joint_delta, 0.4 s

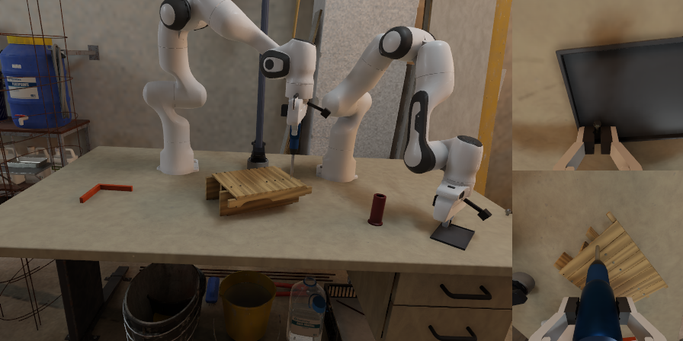R joints 8 10 51 119 -9 55 -12, 369 113 275, 0 0 -100, 97 -26 0, 36. L joints -37 30 4 133 -7 17 -164, 492 626 15, 0 0 -100, 67 -74 0, 6. Camera 1473 -35 515, -94 2 -33, 0 100 5

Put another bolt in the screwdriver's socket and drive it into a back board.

R499498501501502499498491 L500500500500500500500495
